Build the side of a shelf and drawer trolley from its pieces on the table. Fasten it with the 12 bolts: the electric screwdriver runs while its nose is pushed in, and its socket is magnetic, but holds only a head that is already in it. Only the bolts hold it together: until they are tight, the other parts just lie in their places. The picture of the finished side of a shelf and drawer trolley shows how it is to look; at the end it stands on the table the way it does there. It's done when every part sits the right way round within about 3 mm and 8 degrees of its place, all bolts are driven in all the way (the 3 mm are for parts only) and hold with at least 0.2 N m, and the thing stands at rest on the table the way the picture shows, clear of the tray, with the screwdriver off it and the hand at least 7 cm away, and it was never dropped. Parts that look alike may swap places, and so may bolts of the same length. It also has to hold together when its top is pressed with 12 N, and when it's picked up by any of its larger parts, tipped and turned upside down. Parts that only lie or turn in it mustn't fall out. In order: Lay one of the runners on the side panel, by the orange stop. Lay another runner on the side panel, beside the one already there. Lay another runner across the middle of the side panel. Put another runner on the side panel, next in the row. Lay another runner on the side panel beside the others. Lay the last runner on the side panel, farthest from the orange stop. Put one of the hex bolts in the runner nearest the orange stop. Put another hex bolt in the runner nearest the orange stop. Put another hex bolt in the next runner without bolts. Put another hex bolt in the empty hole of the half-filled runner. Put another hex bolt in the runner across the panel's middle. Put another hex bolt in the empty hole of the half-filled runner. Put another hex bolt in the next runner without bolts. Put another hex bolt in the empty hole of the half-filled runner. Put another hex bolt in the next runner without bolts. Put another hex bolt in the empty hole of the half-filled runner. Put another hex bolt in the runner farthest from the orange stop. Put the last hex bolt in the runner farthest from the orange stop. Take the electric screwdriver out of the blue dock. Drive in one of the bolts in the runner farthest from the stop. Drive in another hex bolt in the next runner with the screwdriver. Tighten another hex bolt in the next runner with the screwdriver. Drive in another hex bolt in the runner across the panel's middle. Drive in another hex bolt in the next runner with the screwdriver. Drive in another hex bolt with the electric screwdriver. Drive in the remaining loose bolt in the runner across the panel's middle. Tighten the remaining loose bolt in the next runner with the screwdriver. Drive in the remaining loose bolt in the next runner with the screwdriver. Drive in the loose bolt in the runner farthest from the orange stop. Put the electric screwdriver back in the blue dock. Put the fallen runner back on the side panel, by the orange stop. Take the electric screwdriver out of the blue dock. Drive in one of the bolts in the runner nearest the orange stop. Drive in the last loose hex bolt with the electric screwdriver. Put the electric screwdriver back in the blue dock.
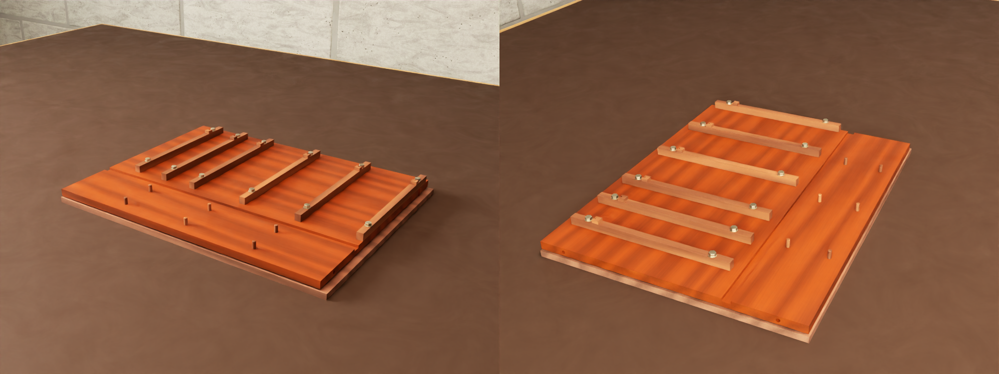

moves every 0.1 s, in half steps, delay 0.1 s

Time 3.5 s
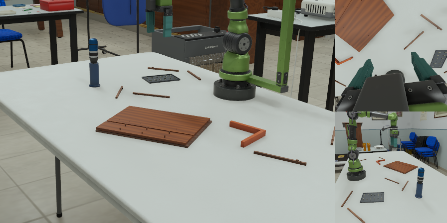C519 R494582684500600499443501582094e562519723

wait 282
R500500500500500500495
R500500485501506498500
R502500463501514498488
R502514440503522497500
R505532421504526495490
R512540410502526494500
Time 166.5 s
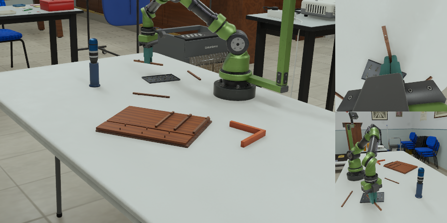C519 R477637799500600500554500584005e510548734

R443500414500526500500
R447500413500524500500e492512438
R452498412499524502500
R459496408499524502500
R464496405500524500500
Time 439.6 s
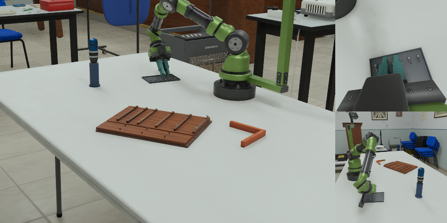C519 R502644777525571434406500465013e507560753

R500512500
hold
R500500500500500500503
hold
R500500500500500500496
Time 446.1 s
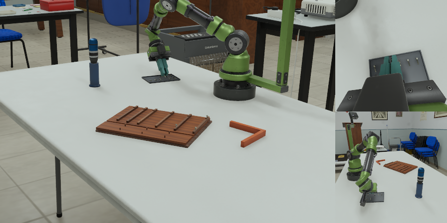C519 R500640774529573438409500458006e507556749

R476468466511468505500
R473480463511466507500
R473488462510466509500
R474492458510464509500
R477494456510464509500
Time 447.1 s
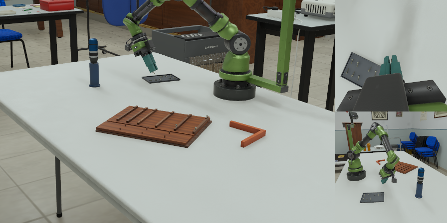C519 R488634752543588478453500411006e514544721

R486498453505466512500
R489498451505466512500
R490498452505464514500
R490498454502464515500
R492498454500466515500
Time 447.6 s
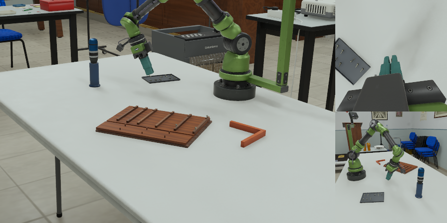C519 R485633740535593495485500401006e522538711

R491500456501466513500
R493502457501466513500
R496500455498464514500
R498500454498464514500
R500500454496466513500
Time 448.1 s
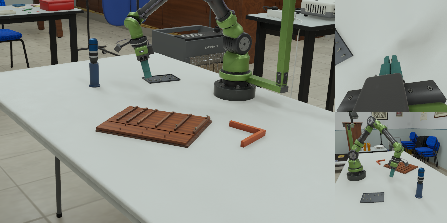C519 R484633727523597505519500402006e531533706

R500500454496466513500
R500500454494466513500
R502500455494466513500
R504502454494464513500
R504502454492464512500
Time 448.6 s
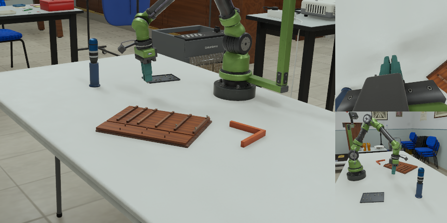C519 R484634715509599505550500413006e540528706

R506500454491466510500
R508500455491466510500
R508498455491464510500
R510498457489464509500
R512500456489466509500
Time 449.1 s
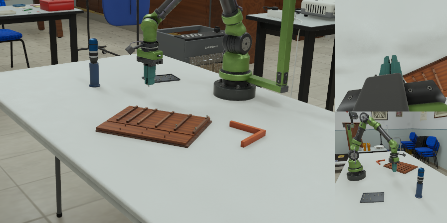C519 R486634704499600499573500432006e545525708

R513500454487466509500
R517502455488464507500
R519502455488466507500
R519504455486466505500
R519502455486466505500
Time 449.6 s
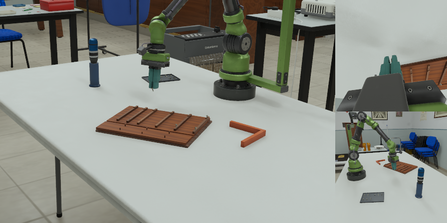C519 R490634691494599486591500460006e549523711

R519500455486464505500
R519498455487464503500
R520498458485466500500
R522500458485466500500
R523500461485464500500
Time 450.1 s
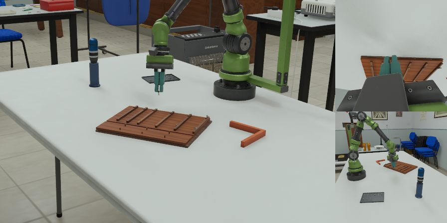C519 R495634679498596472600499492006e548523713

R523498463485464500500
R523498463486466498500
R525500461486466498500
R528500460487464496500
R530500460487464496500
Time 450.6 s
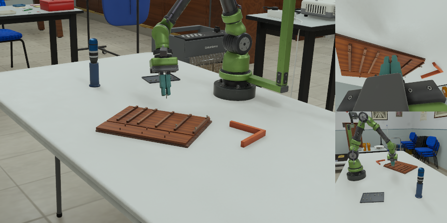C519 R502634669510591461597500525006e545524713

R531500461485466494500
R533500463486466492500
R532502465488464492500
R532504465489464493500
R531506469489466493500e469518492
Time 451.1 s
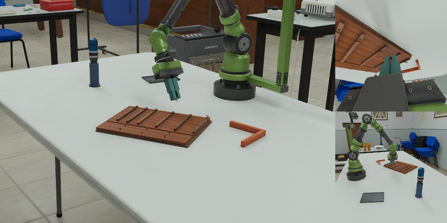C519 R511634658530585457583500556006e540527710

R528510473489470493500
R523520477491476493500
R519524484495484495500
R510514492
R502504499498498499500
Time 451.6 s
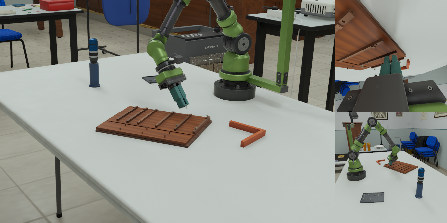C519 R517639652544580459568500573006e532532707

hold
hold
hold
R500500500502500501500
hold
hold
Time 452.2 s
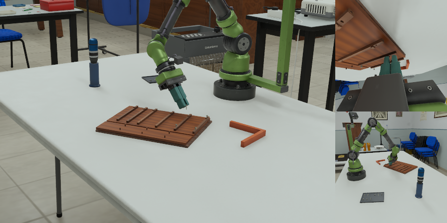C519 R517639652544580459568500573006e531533707

hold
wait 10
R503504497
R511514489
R514518485
R511516489
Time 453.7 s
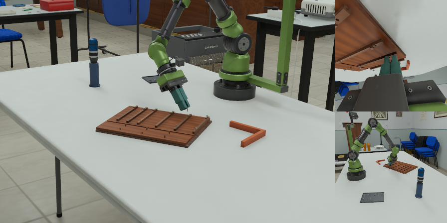C519 R519641650544580459568500573006e530534705

R508510494
hold
hold
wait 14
R500502500
R501506498
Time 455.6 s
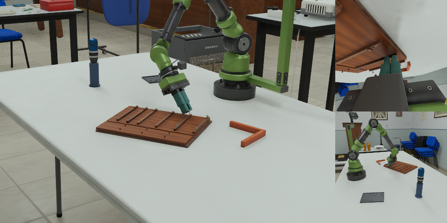C519 R520642650544580459568500573006e530534704

R499508498
R498506499
hold
hold
hold
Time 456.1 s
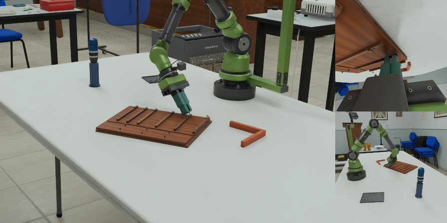C519 R520643649545579459568500573006e529535704

hold
hold
hold
hold
hold
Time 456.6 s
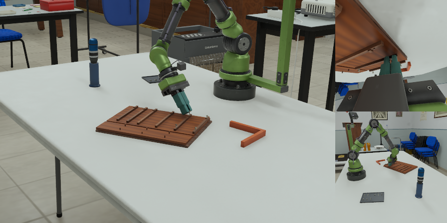C519 R520643649545579459568500573006e529535704

hold
hold
hold
hold
hold
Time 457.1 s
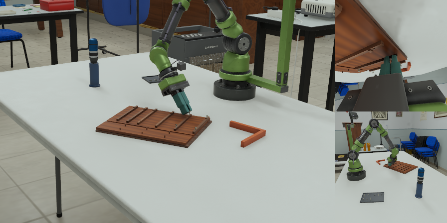C519 R520643649545579459568500573006e529535704

hold
hold
hold
hold
R499500502
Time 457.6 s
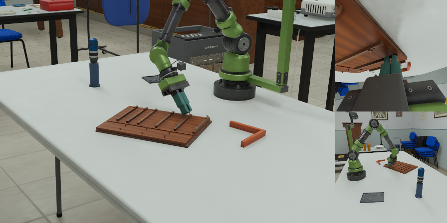C519 R520643649545579459568500573006e529535704

R499498502
hold
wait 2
R499500502
R499504502
R499506502
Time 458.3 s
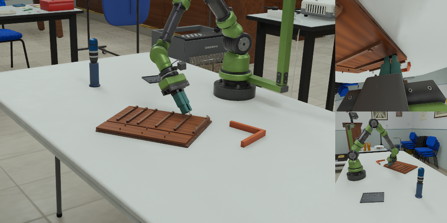C519 R520643650544580459568500573006e530534704

hold
hold
hold
hold
hold
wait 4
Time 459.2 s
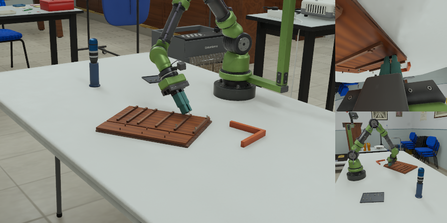C519 R520643650544580459568500573006e529535704

hold
hold
hold
hold
hold
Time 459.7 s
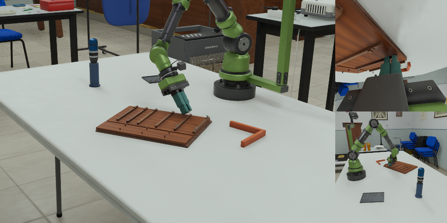C519 R520643650544580459568500573006e529535704

hold
hold
hold
R500504500
R500500500
hold
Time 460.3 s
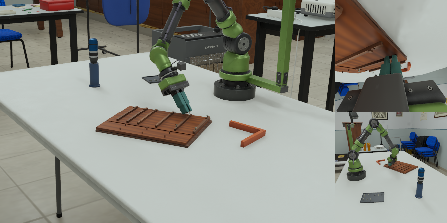C519 R520643650544580459568500573006e529535704

hold
R501498498
hold
R503500497
R502504499
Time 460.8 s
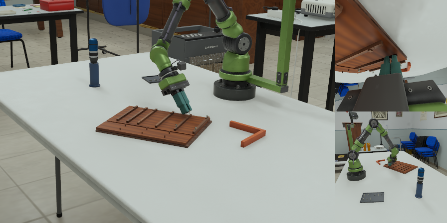C519 R520643649544580459568500573006e530534704

R501506498
hold
R500504500
hold
hold
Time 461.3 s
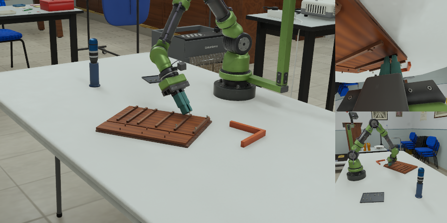C519 R520643649544580459568500573006e529535704

hold
hold
hold
hold
hold
hold
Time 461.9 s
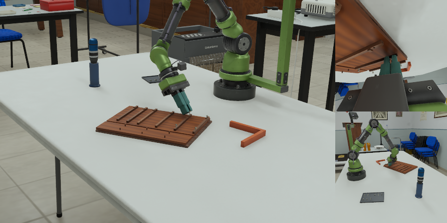C519 R520643649544580459568500573006e530535704

hold
hold
hold
hold
hold
hold
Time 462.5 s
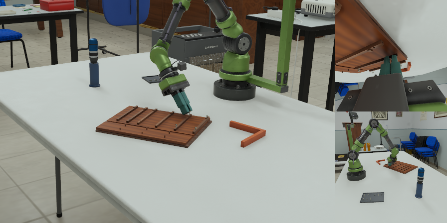C519 R520643649544580459568500573006e530535704

hold
R499502502
R499500502
R499498502
hold
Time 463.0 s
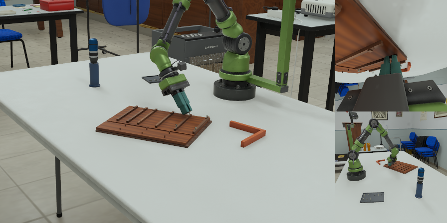C519 R520643649544580459568500573006e530534704

R498498501
R496500501
R496502501
R499506502
R500506500
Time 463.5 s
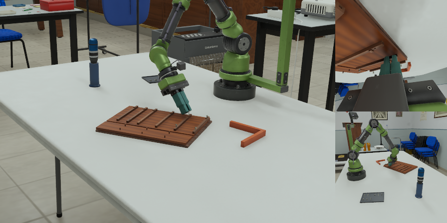C519 R519643649544580459568500573006e530535704

hold
hold
hold
hold
hold
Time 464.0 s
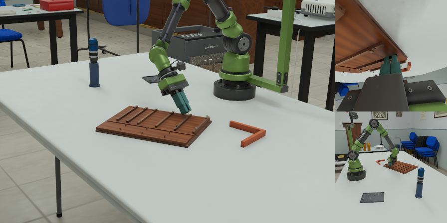C519 R519643649544580459568500573006e529535704

hold
hold
hold
hold
hold
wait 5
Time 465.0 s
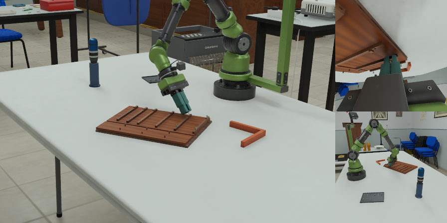C519 R519643649544580459568500573006e529535704

hold
hold
R500502500
R500498500
R500496500
hold
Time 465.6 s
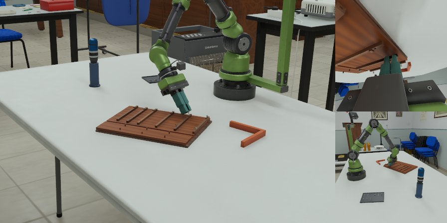C519 R519643649544580459568500573006e529535704

R502498501
R502500499
R502504499
R502506499
R502504501
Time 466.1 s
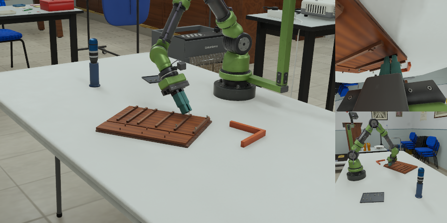C519 R520643649544580459568500573006e530534704

hold
hold
hold
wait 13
R500502500
R500504500503500503500
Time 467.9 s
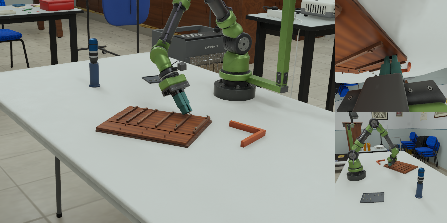C519 R520643649544580459568500573006e529535704

R500504500505500505500
R500504500504500507500
R498504499505500505500
R498502499503500503500
R500500500501500502515
